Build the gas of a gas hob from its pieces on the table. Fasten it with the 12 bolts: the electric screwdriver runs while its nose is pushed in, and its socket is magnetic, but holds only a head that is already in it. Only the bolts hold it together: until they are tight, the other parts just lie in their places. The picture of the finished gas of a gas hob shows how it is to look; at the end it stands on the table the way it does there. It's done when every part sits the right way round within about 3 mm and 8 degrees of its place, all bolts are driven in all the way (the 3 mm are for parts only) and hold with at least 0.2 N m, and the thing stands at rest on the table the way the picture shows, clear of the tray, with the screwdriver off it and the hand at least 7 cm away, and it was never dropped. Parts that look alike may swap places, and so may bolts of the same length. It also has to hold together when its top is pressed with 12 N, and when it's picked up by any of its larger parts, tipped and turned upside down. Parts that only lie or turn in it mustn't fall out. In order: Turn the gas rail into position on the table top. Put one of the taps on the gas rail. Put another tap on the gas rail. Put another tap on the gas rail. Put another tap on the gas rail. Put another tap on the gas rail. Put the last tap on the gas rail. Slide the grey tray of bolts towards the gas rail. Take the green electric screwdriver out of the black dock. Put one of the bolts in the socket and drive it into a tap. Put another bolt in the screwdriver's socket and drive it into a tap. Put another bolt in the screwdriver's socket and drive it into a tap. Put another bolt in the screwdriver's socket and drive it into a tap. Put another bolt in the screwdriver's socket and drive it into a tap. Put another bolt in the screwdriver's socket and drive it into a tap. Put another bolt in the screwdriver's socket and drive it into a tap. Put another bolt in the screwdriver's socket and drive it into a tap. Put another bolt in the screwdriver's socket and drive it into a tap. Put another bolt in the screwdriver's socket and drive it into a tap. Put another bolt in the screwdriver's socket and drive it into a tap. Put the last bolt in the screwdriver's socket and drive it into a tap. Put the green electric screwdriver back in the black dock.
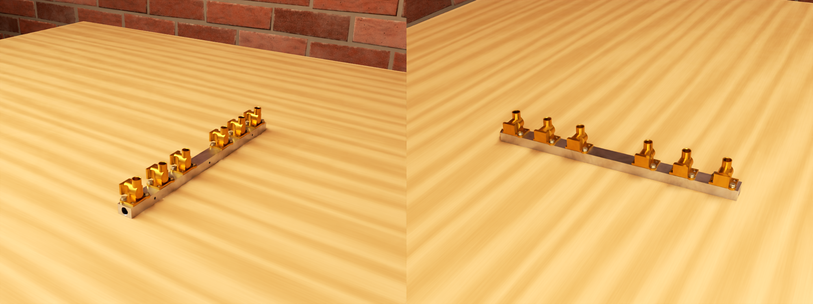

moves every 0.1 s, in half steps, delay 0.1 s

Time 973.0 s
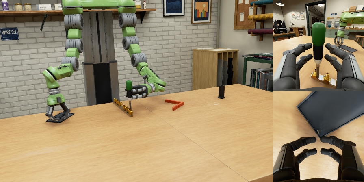C515 R390615558507599491575500566008t518488631i518512631m482512630r482488631e390548641 L488588582428498430430501572035t519526646i518475646m482475646r482526647e502552687

Li500499500
hold
hold
hold
hold
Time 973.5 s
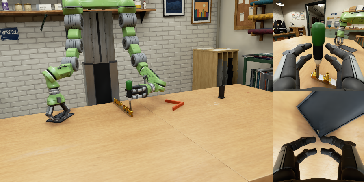C515 R390615558507599491575500566008t518488631i518512631m482512630r482488631e390548641 L488588582428498430430501572037t519526646i518474646m482474647r482526647e502552687

hold
hold
hold
hold
hold
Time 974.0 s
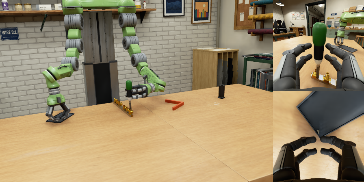C515 R390615558507599491575500566008t518488631i518512631m482512630r482488631e390548641 L488588582428498430430501572037t519526646i518474646m482474647r482526647e502552687

hold
hold
hold
hold
hold
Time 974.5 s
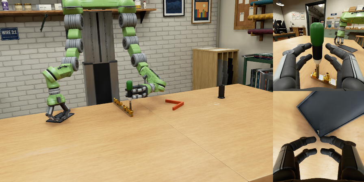C515 R390615558507599491575500566008t518488631i518512631m482512630r482488631e390548641 L488588582428498430430501572037t519526646i518473646m482474647r482526647e502552687

hold
hold
hold
hold
hold
